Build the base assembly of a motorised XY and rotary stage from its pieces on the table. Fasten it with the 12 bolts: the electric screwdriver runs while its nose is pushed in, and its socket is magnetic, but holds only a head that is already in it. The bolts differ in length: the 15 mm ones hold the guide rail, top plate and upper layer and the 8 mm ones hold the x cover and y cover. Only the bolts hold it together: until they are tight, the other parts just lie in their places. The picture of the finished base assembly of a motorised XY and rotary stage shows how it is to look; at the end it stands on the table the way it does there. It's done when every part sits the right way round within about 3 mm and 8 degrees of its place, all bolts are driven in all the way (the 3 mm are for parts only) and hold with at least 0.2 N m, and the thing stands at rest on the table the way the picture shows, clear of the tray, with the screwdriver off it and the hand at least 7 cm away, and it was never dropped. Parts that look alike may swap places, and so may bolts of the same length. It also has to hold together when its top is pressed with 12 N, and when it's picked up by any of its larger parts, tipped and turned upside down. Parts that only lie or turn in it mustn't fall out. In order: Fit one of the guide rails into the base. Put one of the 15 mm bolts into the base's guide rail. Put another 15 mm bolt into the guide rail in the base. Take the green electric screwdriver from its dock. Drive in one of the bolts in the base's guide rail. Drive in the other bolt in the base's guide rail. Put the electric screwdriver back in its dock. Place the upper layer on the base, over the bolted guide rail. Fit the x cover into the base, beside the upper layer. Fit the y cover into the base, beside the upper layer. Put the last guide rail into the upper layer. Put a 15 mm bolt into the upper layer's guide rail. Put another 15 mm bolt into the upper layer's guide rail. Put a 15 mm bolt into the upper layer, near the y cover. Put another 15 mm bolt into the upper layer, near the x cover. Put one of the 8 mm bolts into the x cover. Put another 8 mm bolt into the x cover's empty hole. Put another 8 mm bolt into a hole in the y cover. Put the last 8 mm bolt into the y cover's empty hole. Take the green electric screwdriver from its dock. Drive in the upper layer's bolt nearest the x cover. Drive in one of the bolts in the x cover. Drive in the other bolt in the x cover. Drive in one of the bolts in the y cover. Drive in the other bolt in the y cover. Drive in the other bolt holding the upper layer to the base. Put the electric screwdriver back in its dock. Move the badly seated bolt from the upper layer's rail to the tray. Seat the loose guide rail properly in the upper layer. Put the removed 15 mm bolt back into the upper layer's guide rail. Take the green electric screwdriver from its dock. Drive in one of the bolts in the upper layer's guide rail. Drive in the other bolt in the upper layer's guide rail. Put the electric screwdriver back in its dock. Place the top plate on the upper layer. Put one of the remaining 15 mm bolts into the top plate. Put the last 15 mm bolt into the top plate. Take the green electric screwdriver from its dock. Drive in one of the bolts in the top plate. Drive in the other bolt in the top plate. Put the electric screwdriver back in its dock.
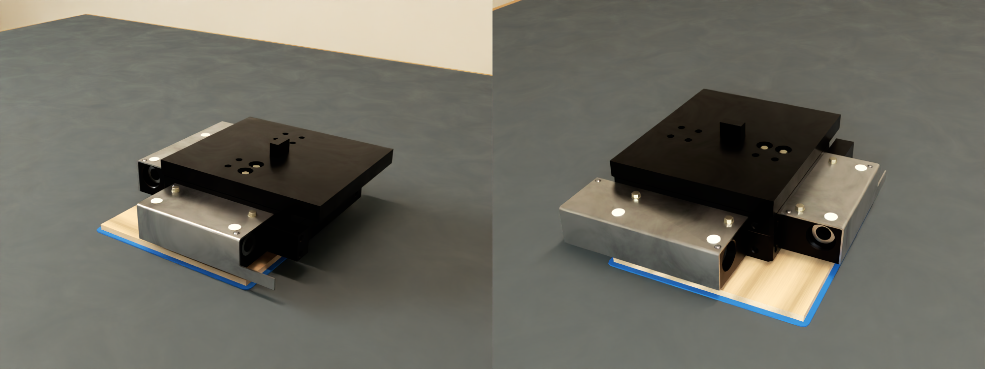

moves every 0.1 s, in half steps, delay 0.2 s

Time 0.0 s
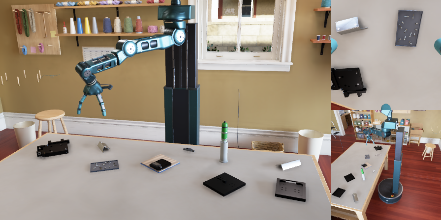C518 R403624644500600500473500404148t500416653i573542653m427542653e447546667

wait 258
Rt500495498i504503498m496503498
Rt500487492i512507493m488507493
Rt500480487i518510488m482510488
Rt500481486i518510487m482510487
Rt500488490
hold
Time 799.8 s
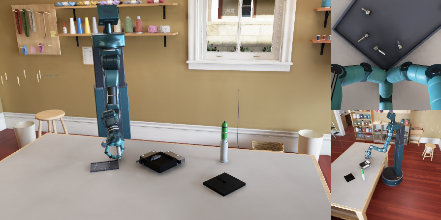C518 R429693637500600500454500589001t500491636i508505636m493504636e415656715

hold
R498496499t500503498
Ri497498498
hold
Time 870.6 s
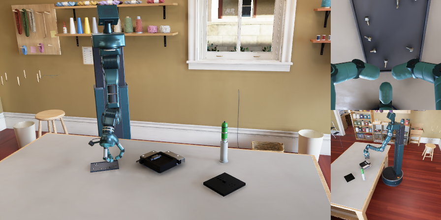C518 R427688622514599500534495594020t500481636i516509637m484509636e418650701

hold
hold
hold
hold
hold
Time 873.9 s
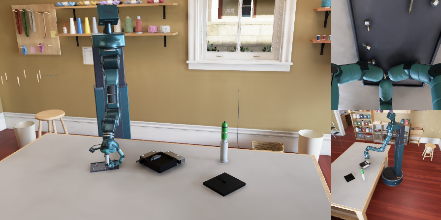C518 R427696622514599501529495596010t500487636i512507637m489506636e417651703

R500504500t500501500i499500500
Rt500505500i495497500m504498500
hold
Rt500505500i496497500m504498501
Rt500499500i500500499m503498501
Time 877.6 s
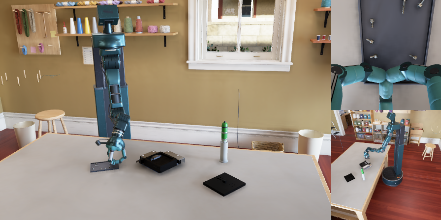C518 R427693622484599496529509595000t500491637i508504637m494504635e424651704

R504508501i495498496
R504506499i495498496
R506504500i495498496
R506500502i495498496
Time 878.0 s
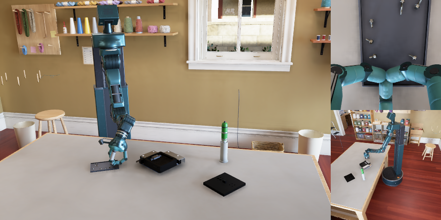C518 R427694622475597495529513595000t500491637i508504637m494504635e426651704

R506500502i495498496
R506500502i495498496
R506496502i495498496
R504496501499500496500i494498496
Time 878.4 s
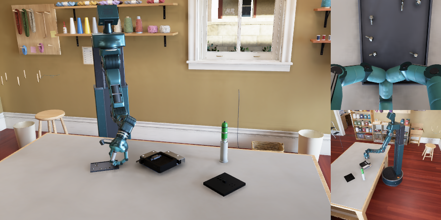C518 R428695622475597495529513595000t500491637i508505637m494504635e426651704

R504496499501500490500i494498496
R504496501502500486500i494498496
R504496501503500484500i494498496
R504498501506500483500i494498496
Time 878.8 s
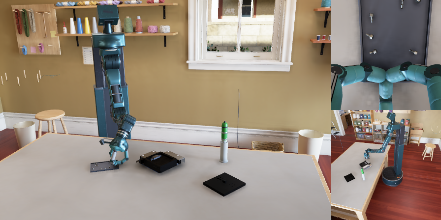C518 R429694623478597495530512595000t500491637i508505637m494504635e426651704

R504498501506500483500i495498496m504498497
R506498500504500482500i495498497
R506500500504500482500i495498497
R506500502502500486500i495498498
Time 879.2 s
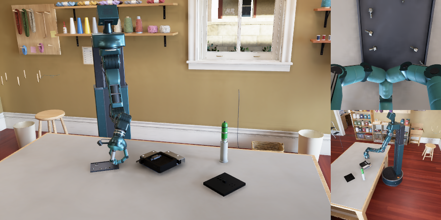C518 R430693623490599498531505595001t500491637i508505636m493504636e424651703

R506500502503500490500i495499498
Ri495499498m505497495
R502500501501500498500i496499498
Ri496499498
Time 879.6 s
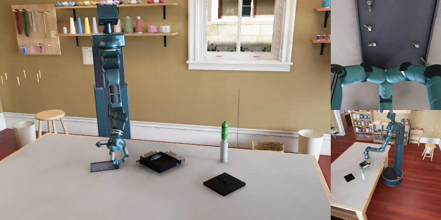C518 R432693623500600500531500595000t500492636i507504636m493504637e422651703

Ri496499498m505497494
Rt500502499i496499498
Ri496499498
R502502501i496500498
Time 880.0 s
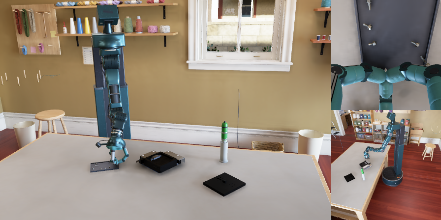C518 R432693623501600500531500595000t500492636i507504636m493504637e422651702

Ri496500498
R502502501i496500499
Ri496500499
Rt500502500i496500499
Ri496500499
Ri496500499
Rt500501500i497500499m505497495
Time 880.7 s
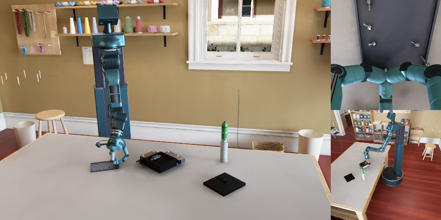C518 R432693623500600500531500595001t500492636i508504636m493504637e422651702

Ri497500499m504498495
Ri498500499m503498496
Ri498500500m503498497
Ri498500500m502499497
Ri498500500
Rt500500501i499500500m502499498
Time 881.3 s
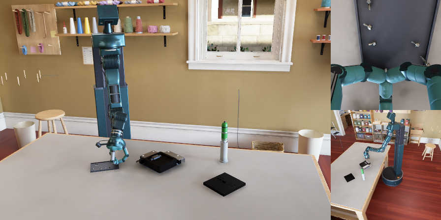C518 R432693623501600500531500595001t500492636i508504636m492504637e422651702

Rt500500501m501499499
Rt500499500i500500499m499500501
Ri501501500m498501501
Rt500500499i500500499m499500501
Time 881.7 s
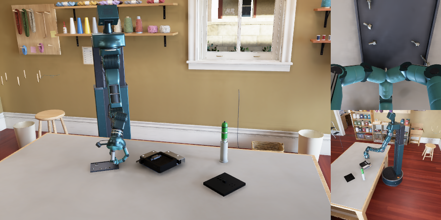C518 R432693623501600500531500595001t500491636i508504636m493504636e422651702

Rt500499500i501500500m499501500
Rt500498500i502501500m498501500
Rt500497501i502501501
Ri502501501
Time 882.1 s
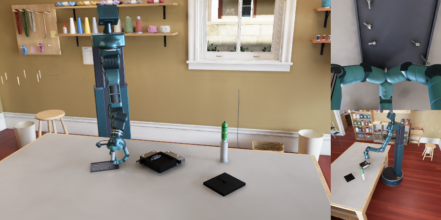C518 R432693623501600500531500595002t500491635i508505635m492505637e422651703

Rt500498501
hold
hold
hold
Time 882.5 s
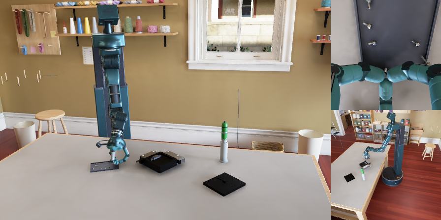C518 R432693623501600500531500595006t500489635i510506636m490506637e422651703

R500502500
R500504500
R500506500t500500501
hold
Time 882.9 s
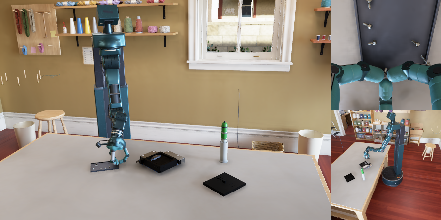C518 R432693623501600500531500595007t500488636i510506636m490506637e422651703

hold
hold
hold
hold
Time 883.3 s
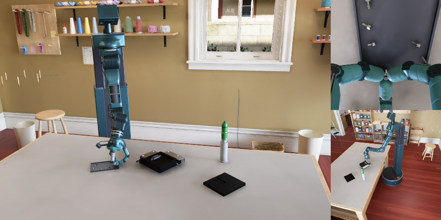C518 R432694623501600500531500595007t500488636i510506636m490506637e422651703

hold
Rt500501500i499500500m501499500
Rt500505500i496498500m505497500
hold
Rt500500499i499500500m501500500
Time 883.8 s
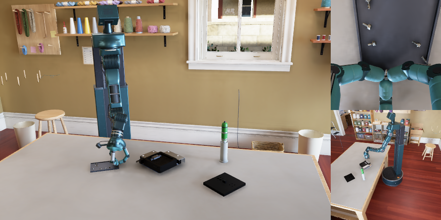C518 R432694623501600500531500595006t500489637i510506636m490506637e422651703

Rt500501498i497498497m503499497
Rt500503497i495497495m505497495
hold
Ri497498498m503498497
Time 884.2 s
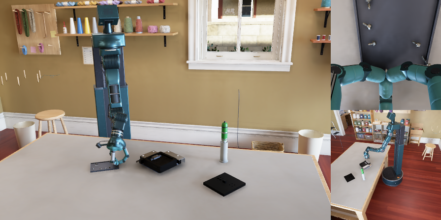C518 R432694623501600500531500595002t500490636i508505636m492504637e422651703

hold
R500498500
R500496500t500502499i498499499m502499499
R498494499
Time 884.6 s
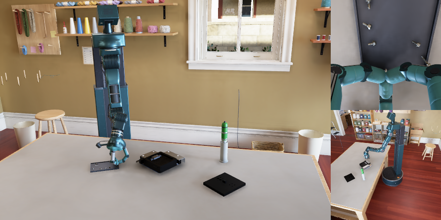C518 R432694623501600500531500595000t500491636i507504635m493504635e422651703

R496490499
R496486499
R496486499
R496490499
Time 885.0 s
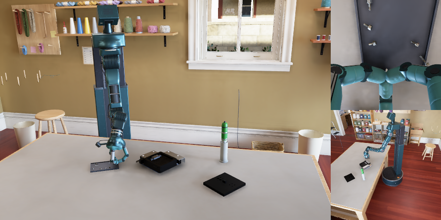C518 R431692623501600500531500595000t500491636i507504635m493504635e422651702

hold
hold
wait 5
R502492501
R504474501t500501499i499499499m501499499
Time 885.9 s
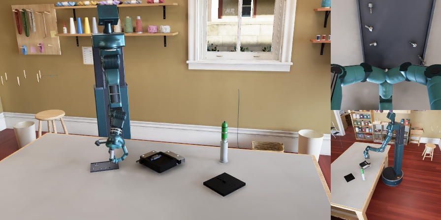C518 R431691623501600500531500595000t500491636i507504635m493504635e422650702

R517460499500496500500
R546458494500492500500i500499500m500499500
R576464493499488502500
R596472496499484502500t500500499
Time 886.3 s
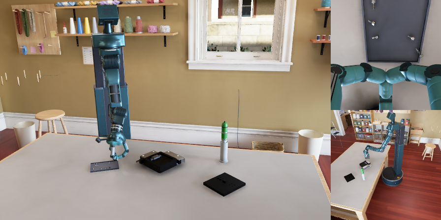C518 R433685623501600500529500596000t500491635i507504635m493504635e423650701

R604478496500482500500t500499500
R603480494501482498500t500501500i500499500
R601480493501484498500t500501500i501500500
R599482494500484500500i499500500
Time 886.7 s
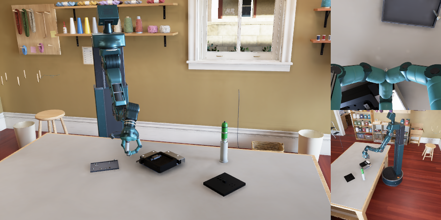C518 R453680622500600500518500598001t500491635i507504635m493504636e431646697

R590486494500484500500
R575498495501488498500
R553514498501492498500m501499499
R527528500
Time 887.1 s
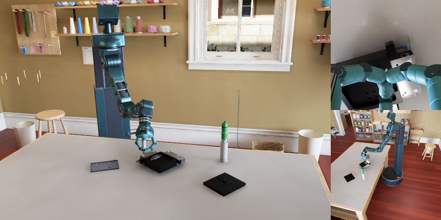C518 R472676620500600500507500600001t500491636i508504636m493504636e441640693

R509528499
R500518500
R500506500
hold
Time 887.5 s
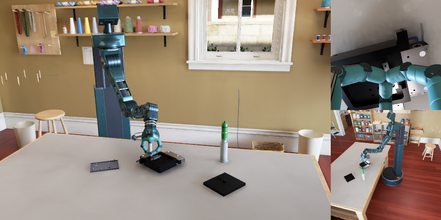C518 R477681620500600500505500600001t500491636i508504636m493504636e444638692

hold
R500500500500498500500
hold
hold
hold
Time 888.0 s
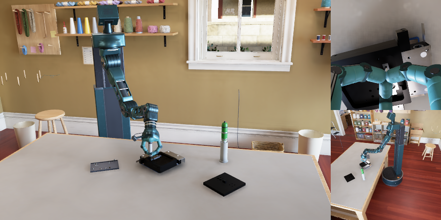C518 R478681620500600500504500600001t500491636i508504636m493504636e444638692

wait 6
R500502500
R500506500
R500508500
hold
hold
